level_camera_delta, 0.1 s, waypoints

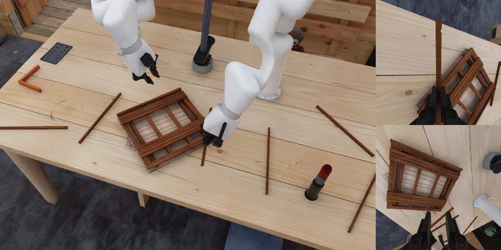R -142 848 907, 33 94 7, 60 -26 75, 26. L 67 980 717, -44 90 -8, -89 -41 20, 7. Camera 1122, -1 78 62, 100 1 0

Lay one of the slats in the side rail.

R519526469523553494500 L431457546506481543493
